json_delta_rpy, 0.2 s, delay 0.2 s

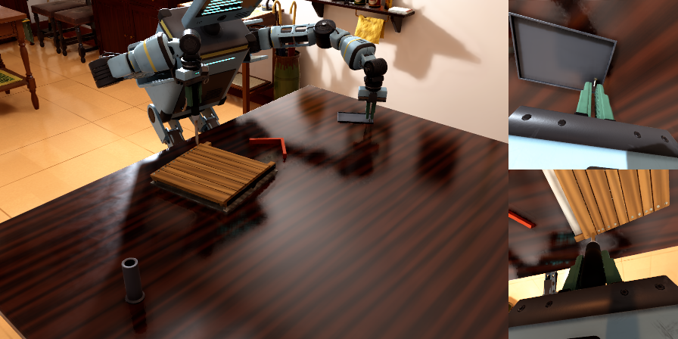R 458 -285 223, 1 0 -100, 17 -99 0, 29. L 641 446 30, 0 0 -100, 72 70 0, 8. Base. Camera 1921 -1150 920, -69 53 -50, 61 79 0

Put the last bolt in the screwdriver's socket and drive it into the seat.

{"right": {"position": {"x": 0.1, "y": -0.1, "z": -0.8}, "grip": 0.00}, "left": {"grip": 0.08}}
